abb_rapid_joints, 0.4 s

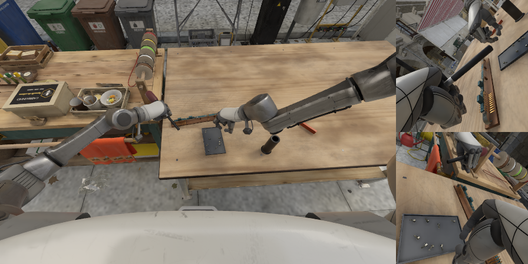R joints 77 55 -122 113 1 -17 83, 523 -117 61, -1 0 -100, 53 85 -1, 1, tips 18 38 123, 19 64 123, 7 47 79, -11 43 72. L joints 19 47 -37 96 -102 24 129, 591 146 75, 44 -21 -88, -41 82 -40, 0, tips 23 -68 112, 23 -45 68, 6 -44 69, -11 -41 63. Torso joints 760. Base. Head 0 58. Camera 124 1 683, 53 0 -85, 0 -100 0
T_ROB_R: MoveAbsJ [76.8,55.3,-121.5,113.2,1.3,-17.5,82.9], vmax, fine, tool0;
T_ROB_R: g_MoveTo 1.4;
T_ROB_R: Set_thumb [17.5,37.8,122.6];
T_ROB_R: Set_index [19.0,64.4,123.5];
T_ROB_R: Set_middle [6.8,46.5,79.5];
T_ROB_R: Set_ring [-10.7,43.0,71.5];
T_ROB_L: MoveAbsJ [19.4,47.2,-37.1,95.9,-101.6,24.4,129.0], vmax, fine, tool0;
T_ROB_L: g_MoveTo 0.0;
T_ROB_L: Set_thumb [23.5,-68.5,112.5];
T_ROB_L: Set_index [23.0,-45.4,68.4];
T_ROB_L: Set_middle [6.4,-43.6,69.0];
T_ROB_L: Set_ring [-10.6,-40.5,63.4];
Set_torso [759.5];
Set_base [0.0,0.0,0.0];
Set_head [0.0,58.1];

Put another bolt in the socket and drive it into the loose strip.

T_ROB_R: MoveAbsJ [75.2,55.7,-120.2,113.9,0.9,-20.8,84.3], vmax, fine, tool0;
T_ROB_R: g_MoveTo 1.5;
T_ROB_R: Set_thumb [17.6,37.8,122.7];
T_ROB_R: Set_index [18.9,63.5,123.3];
T_ROB_R: Set_middle [6.8,46.6,79.5];
T_ROB_R: Set_ring [-10.7,43.2,71.2];
T_ROB_L: MoveAbsJ [19.2,47.8,-37.5,95.7,-100.5,23.6,128.2], vmax, fine, tool0;
T_ROB_L: Set_thumb [24.4,-70.9,110.8];
T_ROB_L: Set_index [22.0,-45.4,68.4];
T_ROB_L: Set_middle [5.6,-46.9,66.4];
T_ROB_L: Set_ring [-11.1,-41.6,62.2];
Set_base [0.0,-0.1,0.0];
